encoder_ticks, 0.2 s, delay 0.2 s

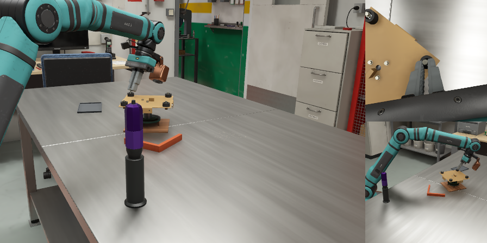R joints -32 28 71 6 105 13, 708 435 124, -42 -14 -90, -33 95 0, 8. Base. Camera 198 -794 398, 49 82 -29, 86 -51 2
1682,2372,2861,2117,3247,2201,8,0,0,2048

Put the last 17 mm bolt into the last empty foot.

1681,2373,2864,2117,3242,2202,0,0,0,2048
